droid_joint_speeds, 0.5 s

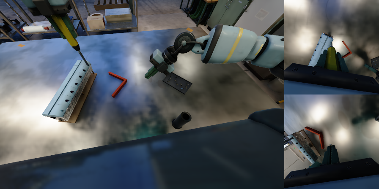R joints 122 45 -98 101 -66 50 63, 530 -96 845, 2 64 -77, -31 -73 -61, 2. L joints 140 21 -95 51 102 -101 31, 658 213 1007, 0 -2 -100, 0 -100 2, 30. Torso joints 324. Base. Camera 207 -12 1209, 51 -9 -85, -17 -99 0

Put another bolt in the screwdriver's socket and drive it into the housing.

[-0.45, -0.22, 0.48, -0.08, 0.07, -0.23, -1.61, 1.00, 0.00, -0.01, 0.00, -0.01, 0.00, 0.00, 0.00, 1.00, 0.000, 0.000, 0.000, 0.000]
